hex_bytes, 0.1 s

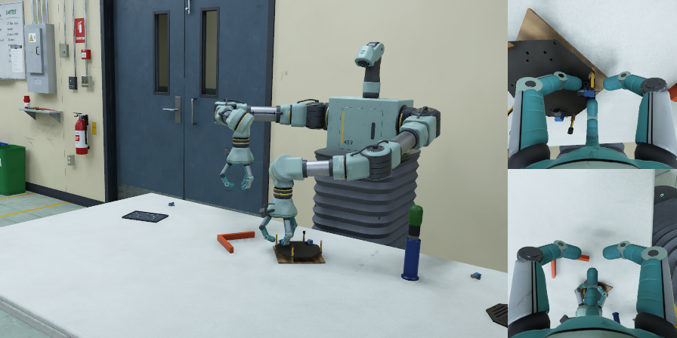R -38 388 1712, 1 100 0, 100 -1 8, 36, tips 0 -26 132, 22 12 133, -22 13 133. L 101 513 1489, 0 100 0, -97 0 22, 36, tips 0 26 132, 23 -12 132, -23 -13 133. Base. Camera 538, 1 18 98, 100 -3 0

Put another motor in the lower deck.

800800800800800800C048008008008008008008008008008038037EA800800800BFC800800800800800800800800800800800800
